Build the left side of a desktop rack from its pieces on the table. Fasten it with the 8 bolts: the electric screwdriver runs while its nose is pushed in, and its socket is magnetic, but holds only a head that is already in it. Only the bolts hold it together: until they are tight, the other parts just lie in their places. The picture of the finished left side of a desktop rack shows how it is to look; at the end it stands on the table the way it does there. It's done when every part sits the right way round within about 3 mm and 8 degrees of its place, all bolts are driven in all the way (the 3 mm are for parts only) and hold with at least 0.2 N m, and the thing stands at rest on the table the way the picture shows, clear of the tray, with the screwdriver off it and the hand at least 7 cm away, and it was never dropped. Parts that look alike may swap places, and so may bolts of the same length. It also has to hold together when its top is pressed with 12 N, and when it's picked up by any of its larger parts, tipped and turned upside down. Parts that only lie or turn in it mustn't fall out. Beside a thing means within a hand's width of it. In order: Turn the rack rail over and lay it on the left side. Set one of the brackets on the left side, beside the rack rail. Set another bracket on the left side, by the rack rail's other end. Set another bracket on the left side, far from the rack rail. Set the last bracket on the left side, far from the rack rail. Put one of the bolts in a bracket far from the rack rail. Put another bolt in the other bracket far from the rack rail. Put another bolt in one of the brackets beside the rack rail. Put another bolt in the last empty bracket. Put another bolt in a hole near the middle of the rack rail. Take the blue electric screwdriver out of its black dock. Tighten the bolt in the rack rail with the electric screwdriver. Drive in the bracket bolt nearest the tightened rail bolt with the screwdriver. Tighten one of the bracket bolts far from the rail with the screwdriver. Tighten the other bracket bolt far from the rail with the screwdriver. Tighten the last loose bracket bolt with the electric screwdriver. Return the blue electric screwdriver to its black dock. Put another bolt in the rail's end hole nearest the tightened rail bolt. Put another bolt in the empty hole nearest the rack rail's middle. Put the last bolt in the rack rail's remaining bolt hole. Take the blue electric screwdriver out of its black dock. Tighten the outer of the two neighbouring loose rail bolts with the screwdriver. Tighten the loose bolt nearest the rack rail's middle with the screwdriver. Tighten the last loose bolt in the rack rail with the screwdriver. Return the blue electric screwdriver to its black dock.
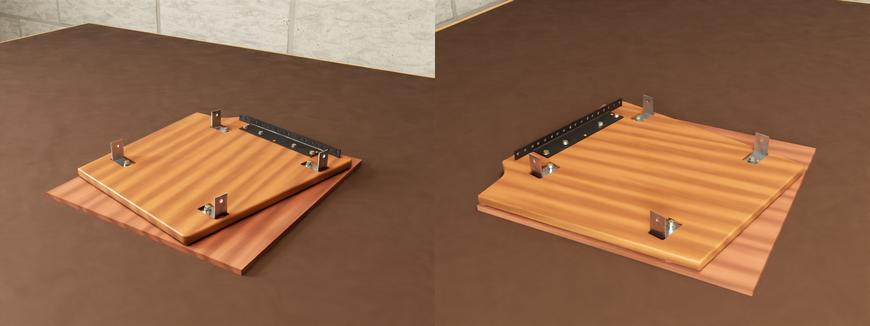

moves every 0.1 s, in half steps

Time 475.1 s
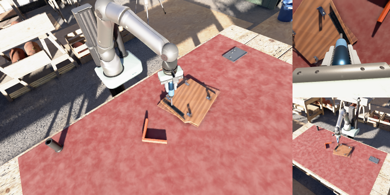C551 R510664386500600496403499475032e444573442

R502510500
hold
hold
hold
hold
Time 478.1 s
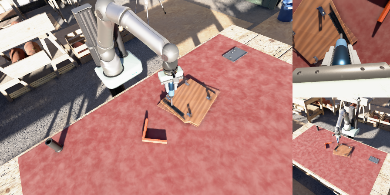C551 R510665386499600497403499475032e444574442

hold
hold
hold
hold
hold
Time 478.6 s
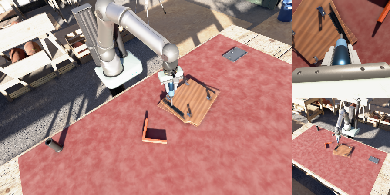C551 R510665386499600497403499475032e444574442

hold
hold
hold
hold
hold
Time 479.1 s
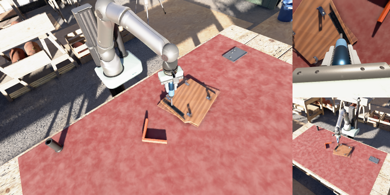C551 R510665386499600497403499475032e444574442

hold
hold
hold
hold
hold
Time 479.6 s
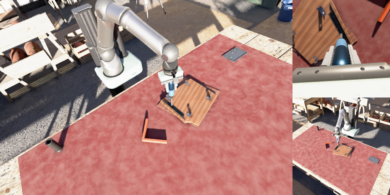C551 R510665386499600497403499475032e444574442

hold
hold
hold
hold
hold
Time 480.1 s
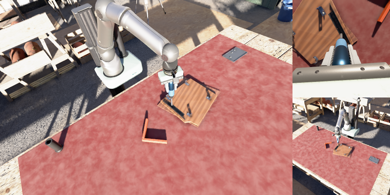C551 R510665386499600497403499475032e444574442

hold
hold
hold
hold
hold
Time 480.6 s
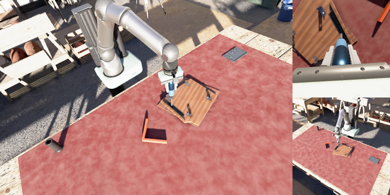C551 R510665386499600497403499475032e444574442

hold
hold
hold
hold
hold
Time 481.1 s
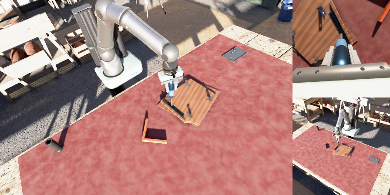C551 R510665386499600497403499475032e444574442

hold
hold
hold
hold
hold
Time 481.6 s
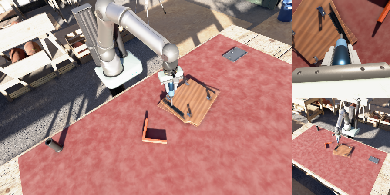C551 R510665386499600497403499475032e444574442

hold
hold
hold
hold
hold
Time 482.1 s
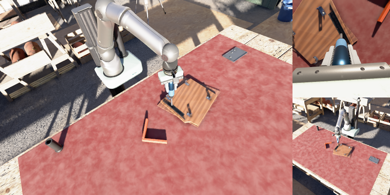C551 R510665386499600497403499475032e444574442

hold
hold
hold
hold
hold
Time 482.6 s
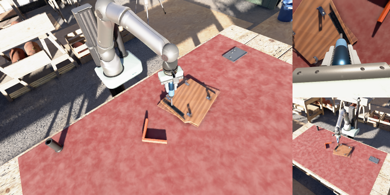C551 R510665386499600497403499475032e444574442

hold
hold
hold
hold
hold
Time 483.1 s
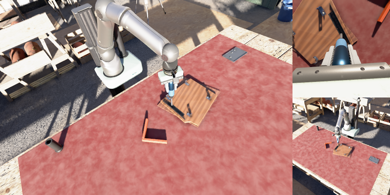C551 R510665386499600497403499475032e444574442

hold
hold
hold
hold
hold
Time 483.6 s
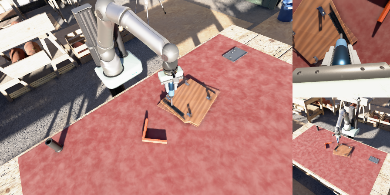C551 R510665386499600497403499475032e444574442

hold
hold
R500506502498500500500
R499502510492500499500
R498500516486500498500
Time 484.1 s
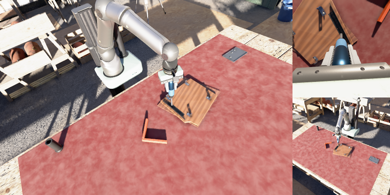C551 R510664387500600494403498475032e444573444

R499500520482500498500
R499504522482500498500
R497504523480500499500
R497502525480500499500
R497504523482500498500
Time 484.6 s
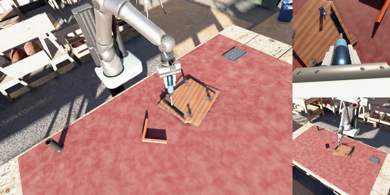C551 R509664393501597475403495476032e440567454

R499506522482500498500
R499508522482500500500
R499510522482500500500
R497510521482500498500
R499500520486500500500
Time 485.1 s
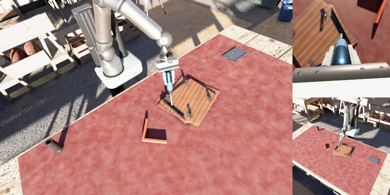C551 R509666400503590456403492477032e438565462

R498482516494502501500
R500464512502498502500
R501450506510490503500
R499454494521482507500
R498474484536472514500
